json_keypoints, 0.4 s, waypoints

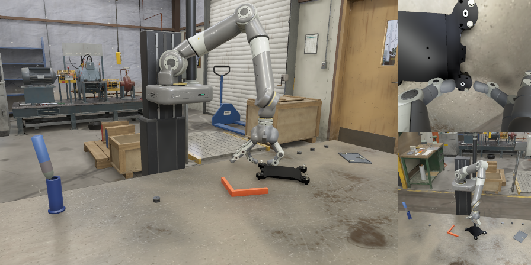R 465 224 19, -2 0 -100, -71 -70 2, 35, tips 0 -31 157, 30 125 157, 0 28 160, -30 124 157. Base. Camera 1361 -598 426, -85 48 -22, 49 87 0
{"arm": {"points": [468.0, 223.7, 139.2, 485.0, 243.0, 18.7, 445.4, 204.0, 19.7], "thumb": [0.0, -30.9, 157.5], "index": [30.3, 124.7, 157.0], "middle": [0.0, 27.9, 160.0], "ring": [-30.3, 124.3, 157.0]}, "base": [0.0, 0.0, 0.000]}

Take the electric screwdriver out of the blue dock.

{"arm": {"points": [468.1, 221.8, 153.5, 485.1, 241.2, 33.0, 445.5, 202.1, 34.0], "thumb": [0.0, -30.5, 157.4], "index": [30.3, 124.7, 157.2], "middle": [0.0, 28.2, 160.1], "ring": [-30.3, 124.3, 156.9]}, "base": [0.2, 0.0, 0.000]}
